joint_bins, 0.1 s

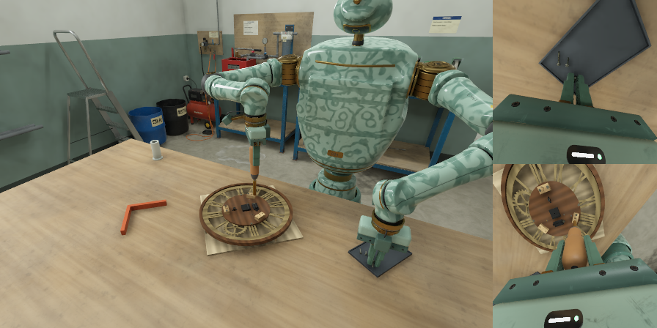R joints 90 47 -81 114 125 -117 -22, 450 -195 186, 0 0 -100, -78 -63 0, 34. L joints 89 35 -108 86 -120 78 -143, 522 207 17, 0 0 -100, -9 100 0, 6. Torso joints 287. Base. Camera 1099 160 578, -75 -45 -49, -51 86 -1

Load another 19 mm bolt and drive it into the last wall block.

128 128 128 128 128 128 128 56 128 129 128 130 127 128 129 0 128 128 128 128
